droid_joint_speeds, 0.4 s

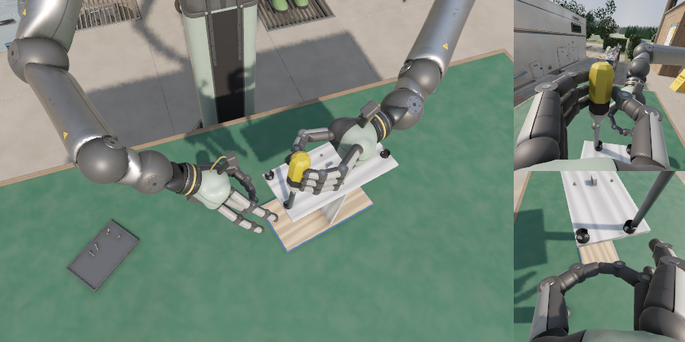R joints 31 39 -32 87 -69 3 107, 549 -115 945, 13 78 -61, 99 -6 13, 0, tips 0 -8 128, 23 77 145, 0 4 130, -23 78 145. L joints 57 39 -83 91 3 26 151, 609 -53 1110, 26 -97 2, -97 -26 -1, 27, tips 0 24 144, 23 -21 146, 0 -20 146, -23 -20 147. Torso joints 842. Base. Camera 863 -233 1634, -46 18 -87, 33 94 2

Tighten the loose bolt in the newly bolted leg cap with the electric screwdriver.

[0.00, 0.00, 0.00, 0.01, 0.00, 0.00, 0.00, 1.00, 0.000, 0.000, 0.000, 0.000, 0.000, 0.000, 0.000, 0.000, 0.000, 0.000, 0.000, 0.000, 0.01, 0.02, 0.01, 0.04, -0.02, -0.02, 0.01, 0.90, 0.000, 0.000, 0.000, 0.000, 0.000, 0.000, 0.000, 0.000, 0.000, 0.000, 0.000, 0.000, 0.000, 0.000, 0.000, 0.000]
